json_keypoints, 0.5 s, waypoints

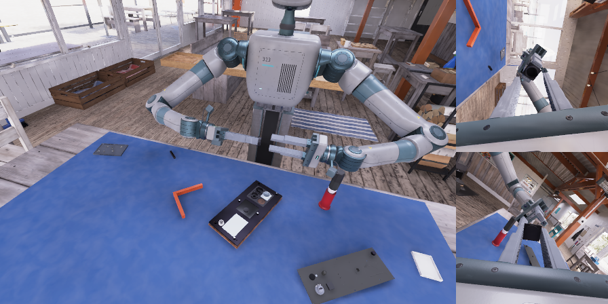R 470 -16 290, -1 100 -1, 87 1 50, 35. L 465 49 291, 1 -100 0, 25 1 97, 48. Base. Camera 1121 57 726, -77 -20 -61, -29 96 4
{"right": {"points": [471.7, -136.4, 290.9, 446.5, -16.7, 276.5, 494.2, -16.0, 303.9]}, "left": {"points": [464.1, 168.6, 290.4, 473.8, 48.8, 323.7, 456.6, 48.4, 257.9]}, "base": [0.0, 0.0, 0.000]}

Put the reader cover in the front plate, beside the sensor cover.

{"right": {"points": [471.9, -136.8, 290.8, 451.1, -17.1, 278.8, 490.2, -16.6, 301.3]}, "left": {"points": [463.7, 128.5, 290.8, 473.5, 8.8, 324.1, 456.1, 8.3, 258.4]}}
